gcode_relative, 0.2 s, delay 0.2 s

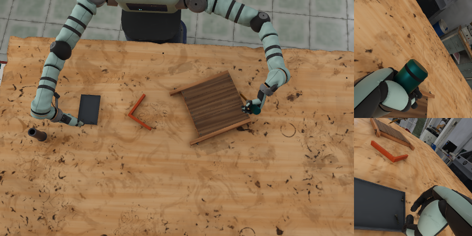R 703 -297 37, -18 11 -98, 50 87 1, 3, tips 15 28 90, 15 51 92, 5 36 62. L 651 449 166, 32 -94 -10, -64 -29 71, 0, tips 13 -45 98, 19 -39 102, 4 -31 98. Base. Camera 1037 172 1466, -25 -1 -97, -4 100 1

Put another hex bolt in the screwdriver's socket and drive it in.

T1 G91 G1 X0.0 Y0.0 Z0.0 A0.0 B0.0 C0.0 S2.5
